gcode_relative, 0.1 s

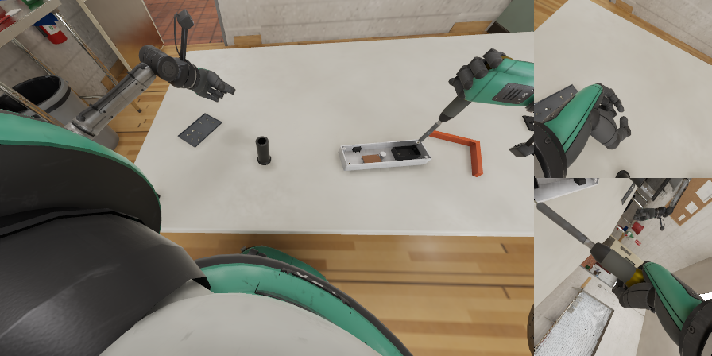R 670 -178 247, 93 37 -6, -38 92 -8, 0, tips 35 62 104, 19 36 71, 6 34 70, -9 30 66, -22 29 64. L 529 357 149, 39 -69 -61, -59 -69 41, 2, tips 17 -34 106, 18 -59 108, 7 -43 74, -10 -40 66, -22 -39 60. Base. Head 26 54. Camera 125 31 502, 41 25 -88, 43 -90 -6

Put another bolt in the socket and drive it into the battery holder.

T1 G91 G1 X2.0 Y-2.8 Z-9.5
T2 G91 G1 X-4.4 Y10.5 Z-7.1 A2.7 B2.3 C1.6 S1.9
